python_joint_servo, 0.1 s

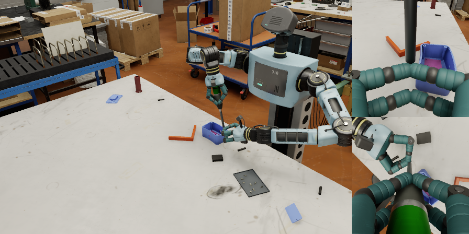R joints 103 26 -77 91 -71 98 -65, 446 -29 267, -4 22 -97, 70 -69 -18, 0, tips 21 -4 126, 19 8 128, -19 10 129, -19 -13 130. L joints 60 57 -82 115 -47 22 -160, 439 1 108, 17 -94 -30, -98 -17 0, 0, tips 19 4 109, 19 -5 109, -19 -5 110, -19 6 109. Torso joints 586. Base. Camera 1330 863 929, -50 -70 -51, -79 61 -6
right.servo_j([1.802, 0.460, -1.340, 1.589, -1.231, 1.702, -1.139])
right.gripper.move(0.000)
right.move_thumb(0.021, -0.004, 0.126)
right.move_index(0.019, 0.008, 0.128)
right.move_middle(-0.019, 0.010, 0.129)
right.move_ring(-0.019, -0.013, 0.130)
left.servo_j([1.048, 0.989, -1.432, 2.004, -0.815, 0.391, -2.798])
left.gripper.move(0.000)
left.move_thumb(0.019, 0.004, 0.109)
left.move_index(0.019, -0.005, 0.109)
left.move_middle(-0.019, -0.005, 0.110)
left.move_ring(-0.019, 0.006, 0.109)
torso.move(0.586)
base.move(0.000, 0.000, 0.000)

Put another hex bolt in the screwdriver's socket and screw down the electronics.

right.servo_j([1.825, 0.467, -1.368, 1.600, -1.214, 1.678, -0.773])
right.move_thumb(0.018, 0.009, 0.118)
right.move_index(0.019, -0.020, 0.108)
right.move_middle(-0.019, -0.020, 0.108)
right.move_ring(-0.019, 0.022, 0.106)
left.servo_j([1.052, 0.990, -1.434, 2.007, -0.817, 0.389, -2.794])
left.move_thumb(0.019, -0.001, 0.105)
left.move_index(0.019, 0.004, 0.102)
left.move_middle(-0.019, 0.005, 0.102)
left.move_ring(-0.019, -0.004, 0.102)
